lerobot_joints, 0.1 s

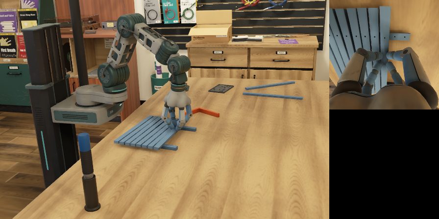R joints 16 8 25 102 0 59 29, 554 -191 803, -10 5 -99, 61 -79 -10, 21, tips 0 -19 156, 22 0 156, 0 21 156, -20 0 156. Torso joints 472. Base. Camera 994 -1666 1400, -30 90 -32, 95 30 -5
{"j1.pos": 15.7, "j2.pos": 8.1, "j3.pos": 24.9, "j4.pos": 102.2, "j5.pos": -0.3, "j6.pos": 59.1, "j7.pos": 28.8, "grip.pos": 13, "thumb_x.pos": 0.0, "thumb_y.pos": -19.1, "thumb_z.pos": 155.8, "index_x.pos": 21.6, "index_y.pos": 0.0, "index_z.pos": 155.5, "middle_x.pos": 0.0, "middle_y.pos": 20.9, "middle_z.pos": 155.9, "ring_x.pos": -19.6, "ring_y.pos": 0.0, "ring_z.pos": 155.8, "t1.pos": 472.4, "forward.pos": 0.0, "left.pos": 0.0, "turn_left.pos": 0.0}

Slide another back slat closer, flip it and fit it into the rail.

{"j1.pos": 15.7, "j2.pos": 8.2, "j3.pos": 24.8, "j4.pos": 102.2, "j5.pos": -0.3, "j6.pos": 59.1, "j7.pos": 28.8, "grip.pos": 4, "thumb_x.pos": 0.0, "thumb_y.pos": -18.6, "thumb_z.pos": 156.4, "index_x.pos": 21.0, "index_y.pos": 0.0, "index_z.pos": 155.0, "middle_x.pos": 0.0, "middle_y.pos": 18.4, "middle_z.pos": 154.9, "ring_x.pos": -18.1, "ring_y.pos": 0.0, "ring_z.pos": 154.8, "t1.pos": 472.5, "forward.pos": 0.0, "left.pos": 0.1, "turn_left.pos": 0.0}
